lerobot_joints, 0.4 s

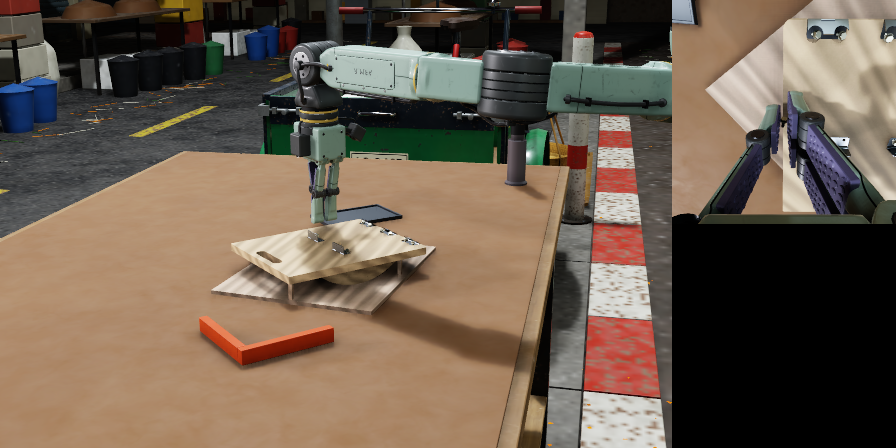R joints -46 96 91 77 84 90 102, 827 77 70, 0 0 -100, -73 68 0, 6. Torso joints 611. Base. Camera 386 1511 483, 27 -92 -28, -96 -27 -2
{"j1.pos": -45.9, "j2.pos": 96.2, "j3.pos": 90.8, "j4.pos": 76.9, "j5.pos": 83.6, "j6.pos": 90.4, "j7.pos": 101.7, "grip.pos": 5, "t1.pos": 610.6, "forward.pos": 0.0, "left.pos": 0.0, "turn_left.pos": 0.0}

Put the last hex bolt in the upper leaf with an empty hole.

{"j1.pos": -46.0, "j2.pos": 96.0, "j3.pos": 91.3, "j4.pos": 77.1, "j5.pos": 83.7, "j6.pos": 89.8, "j7.pos": 94.1, "grip.pos": 4, "t1.pos": 610.6, "forward.pos": 0.0, "left.pos": 0.0, "turn_left.pos": 0.0}
